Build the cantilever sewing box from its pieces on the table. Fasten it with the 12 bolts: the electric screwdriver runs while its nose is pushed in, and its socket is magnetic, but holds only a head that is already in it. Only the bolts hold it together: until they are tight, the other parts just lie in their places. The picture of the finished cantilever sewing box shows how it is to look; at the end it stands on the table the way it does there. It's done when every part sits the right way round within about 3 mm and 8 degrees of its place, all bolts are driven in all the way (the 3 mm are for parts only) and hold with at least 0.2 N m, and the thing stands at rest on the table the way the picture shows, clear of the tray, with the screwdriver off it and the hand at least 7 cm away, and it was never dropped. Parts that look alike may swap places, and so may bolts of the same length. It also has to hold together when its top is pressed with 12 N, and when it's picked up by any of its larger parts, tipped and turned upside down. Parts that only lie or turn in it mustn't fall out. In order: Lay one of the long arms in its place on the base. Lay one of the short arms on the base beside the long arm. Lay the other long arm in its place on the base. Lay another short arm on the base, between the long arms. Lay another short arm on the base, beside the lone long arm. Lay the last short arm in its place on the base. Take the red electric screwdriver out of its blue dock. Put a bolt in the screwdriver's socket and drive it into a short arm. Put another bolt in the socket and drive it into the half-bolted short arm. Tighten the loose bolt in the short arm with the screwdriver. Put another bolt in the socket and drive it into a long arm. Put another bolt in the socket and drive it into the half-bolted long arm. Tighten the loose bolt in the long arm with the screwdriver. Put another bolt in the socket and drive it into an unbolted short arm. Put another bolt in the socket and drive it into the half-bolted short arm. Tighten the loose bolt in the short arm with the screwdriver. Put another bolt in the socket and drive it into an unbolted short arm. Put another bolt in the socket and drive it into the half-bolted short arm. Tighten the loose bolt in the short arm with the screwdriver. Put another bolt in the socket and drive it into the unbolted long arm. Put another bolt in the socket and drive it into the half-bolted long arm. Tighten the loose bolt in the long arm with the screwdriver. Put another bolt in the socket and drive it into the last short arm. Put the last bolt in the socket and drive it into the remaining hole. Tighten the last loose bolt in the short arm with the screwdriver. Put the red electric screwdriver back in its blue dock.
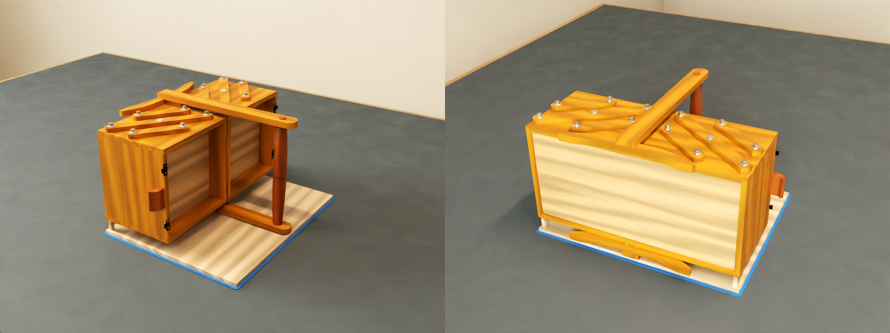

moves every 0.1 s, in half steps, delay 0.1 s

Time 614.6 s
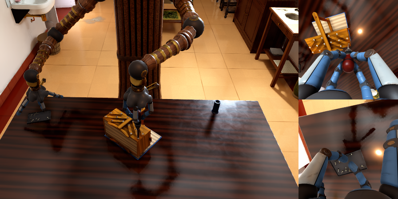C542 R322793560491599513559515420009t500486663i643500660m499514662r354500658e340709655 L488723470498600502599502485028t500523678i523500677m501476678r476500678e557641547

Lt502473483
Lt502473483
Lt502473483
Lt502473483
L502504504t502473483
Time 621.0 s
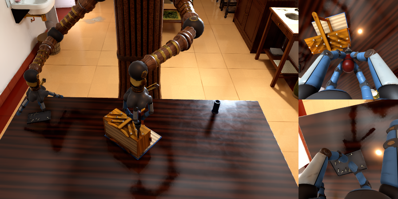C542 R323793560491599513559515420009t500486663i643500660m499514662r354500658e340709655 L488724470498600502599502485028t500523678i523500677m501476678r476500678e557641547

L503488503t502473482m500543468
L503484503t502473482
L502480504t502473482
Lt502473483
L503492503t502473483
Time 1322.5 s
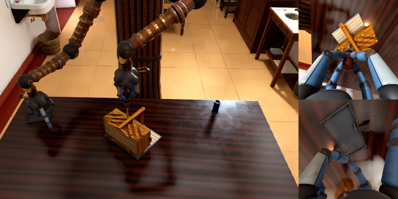C542 R334793544514599508586484549010t500486662i646500657m500515663r354500658e367729634 L472721508497600504587505451028t500523677i522500677m501476678r476500678e556604552

Lt501472482
L503498503t501472482
Lt501472482
Lt501472482
Lt501472482
Lt501472482
Lt501472482
Lt501472482
Lt501472482
Lt501472482
Lt501472482
Lt501472482
Lt501472482
Lt501472482
Lt501472482
Lt501472482
Lt501472482
Lt501472482
Lt501472482
Lt501472482
Lt501472482
Lt501472482
Lt501472482
Lt501472482
Lt501472482
Lt501472482
Lt501472482
Lt501472482
Lt501472482
Lt501472482
L503494503t501472482
L503490503t501472482
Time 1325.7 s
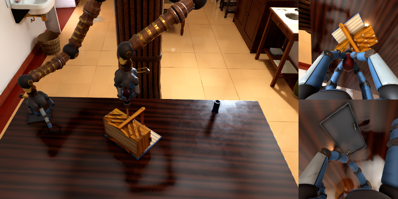C542 R334793544514599508586484549010t500486662i646500657m500515663r354500658e367729634 L472722508497600504587505451028t500523677i522500677m501476678r476500678e556605551

L500490503t501472482
Lt501472482
Lt501472482
Lt501472482
Lt501472482
Lt501472482
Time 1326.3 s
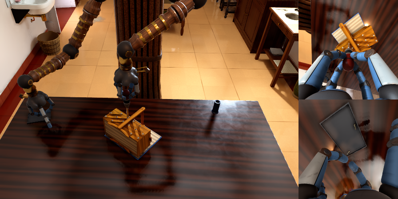C542 R334793544514599508586484549010t500486662i646500657m500515663r354500658e367729634 L472721508497600504587505451028t500523677i522500677m501476678r476500678e556604552

Lt501472482
L503496503t501472482
Lt501472482
Lt501472482
Lt501472482
Lt501472482
Lt501472482
Lt501472482
Lt501472482
Lt501472482
Lt501472482
Lt501472482
Lt501472482
Lt501472482
Lt501472482
Lt501472482
Lt501472482
Lt501472482
Lt501472482
Lt501472482
Lt501472482
Lt501472482
Lt501472482
L503500503t501472482
L501504501t501472482
Lt501472482
Lt501472482
Lt501472482
Lt501472482
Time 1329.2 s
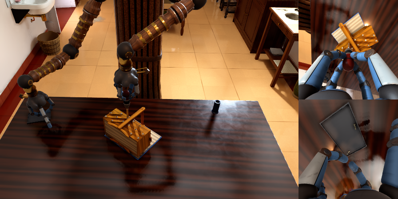C542 R334793544514599508586484549010t500486662i646500657m500515663r354500658e367729634 L472722508497600504587505451028t500523677i522500677m500476678r476500678e556605551

Lt501472482
L503498503t501472482
Lt501472482
Lt501472482
Lt501472482
Lt501472482
Lt501472482
Lt501472482
Lt501472482
Lt501472482
Lt501472482
Lt501472482
Lt501472482
Lt501472482
Lt501472482
Lt501472482
Lt501472482
Lt501472482
Lt501472482
Lt501472482
Lt501472482
Lt501472482
Lt501472482
Lt501472482
Lt501472482
Lt501472482
Lt501472482
Lt501472482
Lt501472482
Lt501472482
Lt501472482
Lt501472482
Lt501472482
Lt501472482
Lt501472482
Lt501472482
Lt501472482
Lt501472482
Lt501472482
Lt501472482
Lt501472482
Lt501472482
Lt501472482
Lt501472482
Lt501472482
Lt501472482
Lt501472482r539500472
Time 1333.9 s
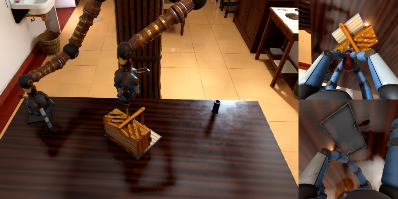C542 R334793544514599508586484549010t500486662i646500657m500515663r354500658e367729634 L472722508497600504587505451028t500523677i522500677m500476678r476500678e556605551

Lt501472482
Lt501472482
Lt501472482
Lt501472482
Lt501472482
Lt501472482
Lt501472482
Lt501472482
Lt501472482
Lt501472482
Lt501472482
Lt501472482
Lt501472482
Lt501472482
Lt501472482
Lt501472482
Lt501472482
Lt501472482
Lt501472482
Lt501472482
Lt501472482
Lt501472482
Lt501472482
Lt501472482
Lt501472482
Lt501472482
Lt501472482
Lt501472482
Lt501472482i464500475
L503500503t501472482
L503502503t501472482
Lt501472482r539501473
L503504503t501472482
Lt501472482
Lt501472482
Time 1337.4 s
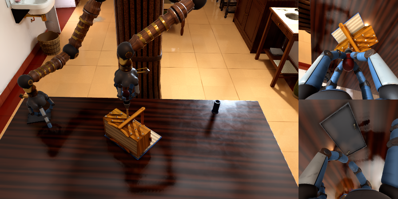C542 R334793544514599508586484549010t500486662i646500657m500515663r354500658e367729634 L472722508497600504587505451028t500523677i522500677m500476678r476500678e556605551

Lt501472482
Lt501472482
Lt501472482
Lt501472482
Lt501472482
Lt501472482
L503504503t501472482
Lt501472482
Lt501472482
Lt501472482
Lt501472482
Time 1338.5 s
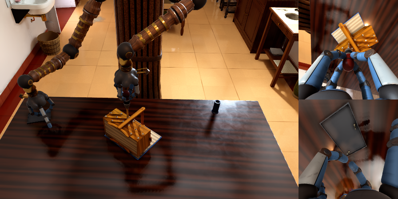C542 R334793544514599508586484549010t500486662i646500657m500515663r354500658e367729634 L472722507497600504587505451028t500523677i522500677m500476678r476500678e556606551

Lt501472482
L502504504t501472482
Lt501472482
L503504503t501472482
Lt501472482
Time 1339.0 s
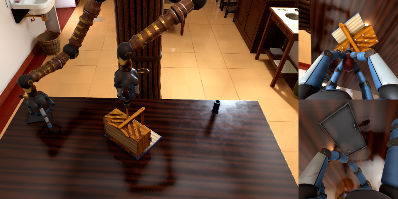C542 R334793544514599508586484549010t500486662i646500657m500515663r354500658e367729634 L472722508497600504587505451028t500523677i522500677m500476678r476500678e556606551

L503504503t501472482r539500472
Lt501472482
Lt501472482
L503504503t501472482
Lt501472482
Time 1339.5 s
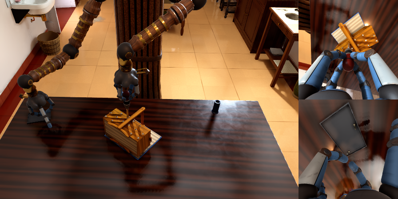C542 R334793544514599508586484549010t500486662i646500657m500515663r354500658e367729634 L472722508497600504587505451028t500523677i522500677m500476678r476500678e556606551

Lt501472482
Lt501472482
L503504503t501472482
Lt501472482
Lt501472482
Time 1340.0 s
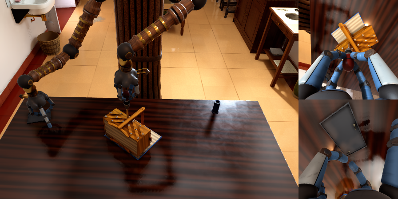C542 R334793544514599508586484549010t500486662i646500657m500515663r354500658e367729634 L472723507497600504587505451028t500523677i522500677m500476678r476500678e556606551

L503504503t501472482
Lt501472482
Lt501472482
L503504503t501472482
Lt501472482
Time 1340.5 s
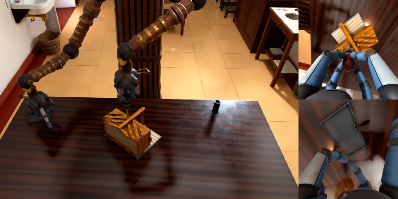C542 R334793544514599508586484549010t500486662i646500657m500515663r354500658e367729634 L472723507497600504587505451028t500523677i522500677m500476678r476500678e556606551

Lt501472482
Lt501472482
Lt501472482
Lt501472482
Lt501472482
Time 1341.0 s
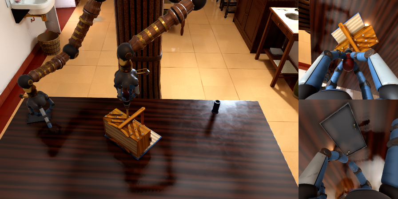C542 R334793544514599508586484549010t500486662i646500657m500515663r354500658e367729634 L472723507497600504587505451028t500523677i522500677m500476678r476500678e556606551

Lt501472482
Lt501472482
Lt501472482
Lt501472482
Lt501472482
Lt501472482
Lt501472482
Lt501472482
Lt501472482
Lt501472482
Lt501472482
Lt501472482
Lt501472482
Lt501472482
Lt501472482i464501475
Lt501472482
Lt501472482
Lt501472482
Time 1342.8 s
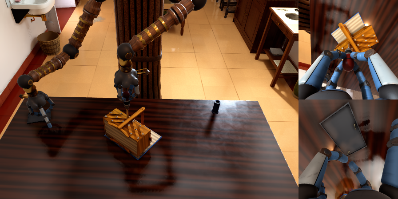C542 R334793544514599508586484549010t500486662i646500657m500515663r354500658e367729634 L472723507497600504587505451028t500523677i522500677m501476678r476500678e556606551

Lt501472482
Lt501472482
Lt501472482
Lt501472482
Lt501472482
Lt501472482
Lt501472482
L503504503t501472482
Lt501472482
Lt501472482
Lt501472482
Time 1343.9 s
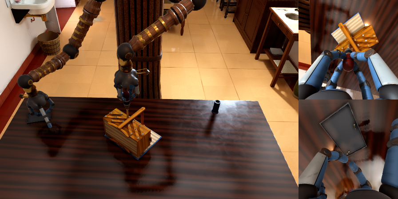C542 R334793544514599508586484549010t500486662i646500657m500515663r354500658e367729634 L472723507497600504587505451028t500523677i522500677m501476678r476500678e556606551

Lt501472482
Lt501472482i464500475
L503504503t501472482
Lt501472482
Lt501472482
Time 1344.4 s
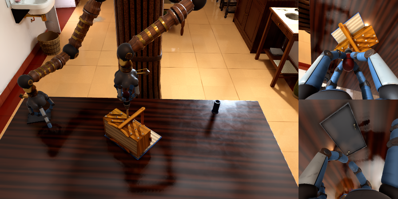C542 R334793544514599508586484549010t500486662i646500657m500515663r354500658e367729634 L472723507497600504587505451028t500523677i522500677m500476678r476500678e556606551

Lt501472482
Lt501472482
L503504503t501472482
Lt501472482
Lt501472482
